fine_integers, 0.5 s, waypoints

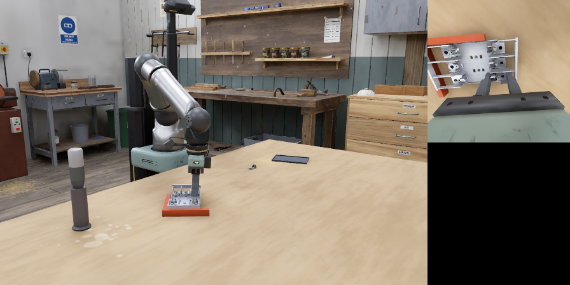R 517 -361 25, -5 -2 -100, -63 77 2, 34. Base. Camera 1267 -1221 430, -60 77 -22, 79 62 0
51663,-36103,2475,10380,-29081,25,3357,0,0,0

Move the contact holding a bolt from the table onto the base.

51659,-36110,2427,10378,-29079,20,4857,0,11,-2
